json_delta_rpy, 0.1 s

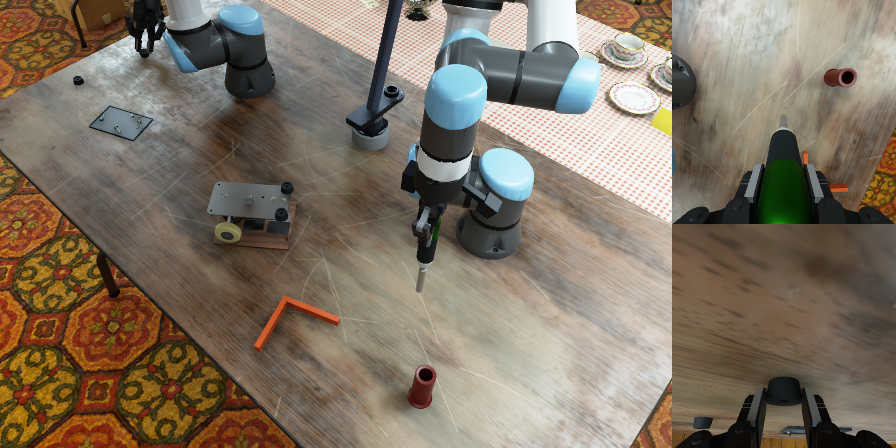R 183 -770 791, 56 32 -76, -50 87 0, 29. L 381 441 1102, 0 0 -100, 96 27 0, 31. Camera 925 739 1859, -46 -43 -78, -68 73 0

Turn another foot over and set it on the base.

{"right": {"position": {"x": 0.9, "y": -0.5, "z": 1.7}, "rotation": {"roll": -1.0, "pitch": 1.1, "yaw": 0.0}, "grip": 0.00}, "left": {"grip": 0.01}}
